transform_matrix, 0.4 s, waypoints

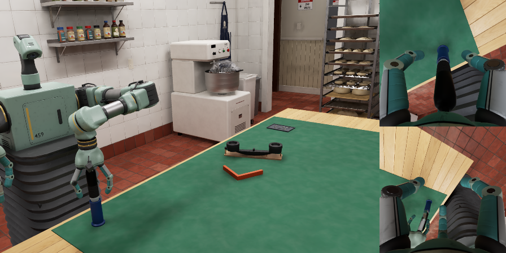R 439 -330 269, 0 0 -100, -100 6 0, 80, tips 0 -48 147, 41 24 146, -42 24 146. L 429 -36 148, 0 -1 -100, -4 -100 1, 85, tips 0 50 147, 43 -25 147, -46 -26 147. Base. Camera 1361 -576 671, -64 71 -30, 75 66 -5
right matrix: -0.056 -0.998 -0.004 0.439 -0.998 0.056 0.005 -0.330 -0.004 0.004 -1.000 0.269; gripper: 0.080; thumb: 0.000 -0.048 0.147; index: 0.041 0.024 0.146; middle: -0.042 0.024 0.146
left matrix: 0.999 -0.043 -0.002 0.429 -0.043 -0.999 -0.008 -0.036 -0.002 0.008 -1.000 0.148; gripper: 0.085; thumb: 0.000 0.050 0.147; index: 0.043 -0.025 0.147; middle: -0.046 -0.026 0.147
base: 0.000 0.000 0.000

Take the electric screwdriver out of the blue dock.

right matrix: -0.058 -0.998 -0.001 0.439 -0.998 0.058 0.000 -0.329 0.000 0.001 -1.000 0.270; thumb: 0.000 -0.049 0.147
left matrix: 0.998 -0.056 0.003 0.428 -0.056 -0.998 0.003 -0.036 0.003 -0.003 -1.000 0.148; gripper: 0.079; thumb: 0.000 0.047 0.147; index: 0.040 -0.023 0.147; middle: -0.042 -0.024 0.147
base: 0.000 0.000 0.001
